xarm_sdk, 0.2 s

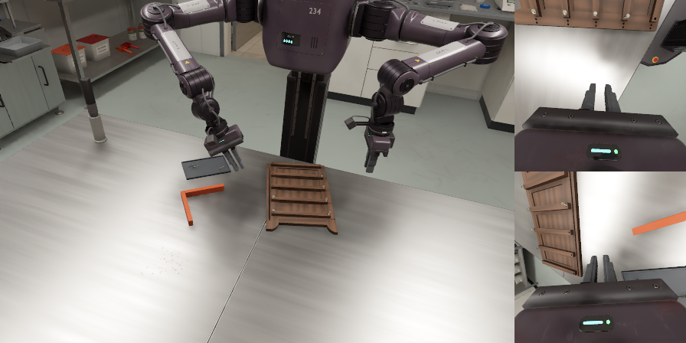R 457 -86 817, -5 48 -87, 37 -80 -47, 10. L 366 299 862, 0 0 -100, -97 -26 0, 16. Base. Camera 1314 248 1490, -76 -24 -60, -33 94 4
right.set_servo_cartesian([457.3, -85.6, 817.3, -151.9, -7.8, 20.3])
right.set_gripper_position(78)
left.set_servo_cartesian([365.7, 299.4, 861.6, -179.9, 0.1, -74.9])
left.set_gripper_position(124)
base.move(0.0, 0.0, 0.0)

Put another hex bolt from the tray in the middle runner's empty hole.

right.set_servo_cartesian([439.3, -116.7, 811.1, -162.3, 4.2, 6.1])
left.set_servo_cartesian([365.6, 299.4, 861.7, -179.9, 0.0, -74.9])
